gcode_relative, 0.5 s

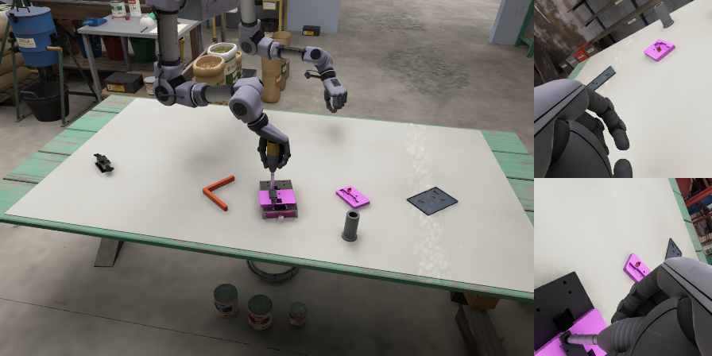R 385 -253 159, 12 -28 -95, 65 75 -14, 25, tips 14 25 124, 22 65 125, 5 64 126, -12 59 122, -31 59 109. L 420 270 120, 13 -12 -98, -76 63 -17, 1, tips 15 -35 108, 22 -58 109, 5 -44 74, -11 -40 66, -27 -37 59. Base. Camera 801 -1189 827, -34 74 -58, 90 43 1

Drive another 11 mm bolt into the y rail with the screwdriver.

T1 G91 G1 X0.4 Y0.8 Z6.3 A0.1 B0.0 C0.3 S10.7
